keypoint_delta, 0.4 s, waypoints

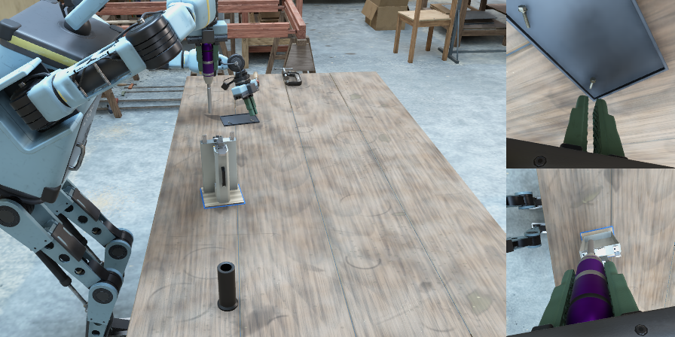R -134 439 1386, -1 100 1, 98 1 22, 31. L -8 789 1875, 31 92 -22, 59 0 81, 8. Base. Camera 831, -1 49 87, 100 1 0

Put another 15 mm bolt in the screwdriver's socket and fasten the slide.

R500499500530500507469500493 L499527498502500505497500497 B500500500
